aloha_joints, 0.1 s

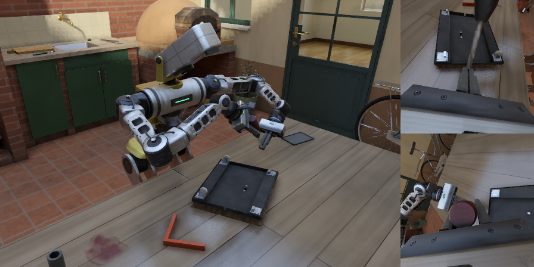R joints 80 17 -68 110 -110 63 -121, 405 132 231, 26 74 -62, 62 -62 -48, 35. L joints 46 81 -54 114 -53 56 -66, 385 222 109, 13 -77 -62, -99 -17 0, 2. Torso joints 306. Base. Camera 1088 -810 748, -66 62 -43, 68 73 1
[0.802, 1.420, -0.949, 1.991, -0.926, 0.972, -1.152, 0.01, 1.395, 0.291, -1.179, 1.923, -1.928, 1.097, -2.104, 0.32, 0.306, 0.000, 0.000, 0.000]

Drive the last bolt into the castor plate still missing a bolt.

[0.880, 1.389, -0.943, 2.024, -1.084, 1.064, -0.968, 0.00, 1.391, 0.289, -1.180, 1.924, -1.934, 1.090, -2.102, 0.23, 0.307, 0.000, 0.000, 0.000]
